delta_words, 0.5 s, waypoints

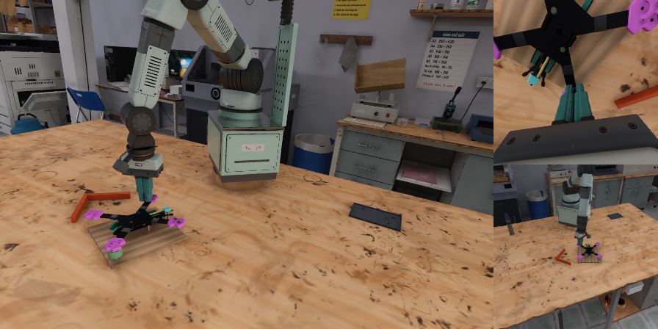R -255 395 713, 0 100 7, -100 0 4, 6. Camera 1220, 3 37 93, 100 -7 0

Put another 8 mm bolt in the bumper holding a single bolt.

R right 0 tipaway 0 open 15
